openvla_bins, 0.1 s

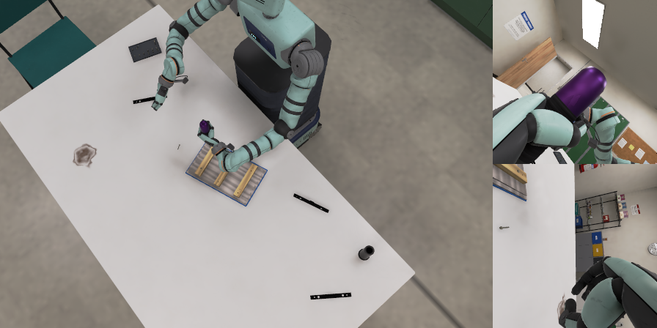R -394 -258 1957, -51 30 80, -18 88 -45, 3, tips 15 28 90, 15 51 92, 6 36 62. L -165 -183 1851, 0 -99 14, 99 2 15, 0, tips 31 -52 87, 16 -28 65, 5 -27 63. Base. Camera 1909, -5 -34 -94

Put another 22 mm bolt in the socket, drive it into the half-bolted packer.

128 128 128 128 128 128 8 128 128 128 128 128 128 128 128 128 129 129 133 128 128 128 0 128 128 128 128 128 128 128 128 128 128 128 128
